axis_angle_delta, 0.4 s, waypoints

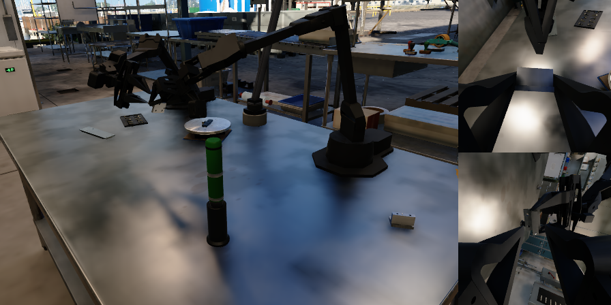R 485 33 202, -18 94 -28, -29 23 93, 28. L 476 89 189, 35 -72 -60, -94 -25 -24, 43. Camera 915 945 438, -58 -71 -40, -77 64 -3

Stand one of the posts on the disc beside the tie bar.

right position: -0.6 4.1 -1.2; rotation: 0.97 -0.06 0.25 0.3
left position: 0.0 0.0 0.0; rotation: 0.77 0.45 -0.46 0.1; gripper: 3.3
